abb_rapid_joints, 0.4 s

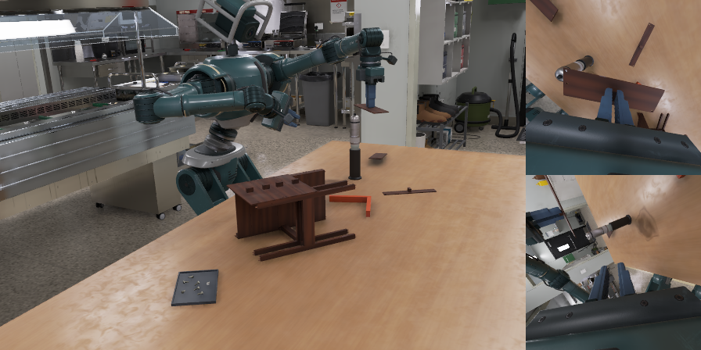R joints 95 85 -93 120 -35 53 32, 380 -194 262, 12 88 -46, -18 -44 -88, 17. L joints 108 0 -93 46 -74 100 90, 558 3 290, 0 0 -100, 69 -73 -1, 7. Torso joints 331. Base. Camera 1174 -1650 595, -51 81 -29, 85 52 -5
T_ROB_R: MoveAbsJ [94.9,84.6,-92.9,120.3,-35.1,53.1,32.0], vmax, fine, tool0;
T_ROB_R: g_MoveTo 17.1;
T_ROB_L: MoveAbsJ [108.0,-0.5,-93.4,46.1,-74.3,100.3,90.4], vmax, fine, tool0;
T_ROB_L: g_MoveTo 6.8;
Set_torso [331.1];
Set_base [0.0,0.0,0.0];

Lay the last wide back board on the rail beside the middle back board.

T_ROB_L: MoveAbsJ [104.1,-11.9,-95.2,37.5,-75.1,96.4,103.7], vmax, fine, tool0;
T_ROB_L: g_MoveTo 0.0;
Set_base [0.0,0.1,0.0];
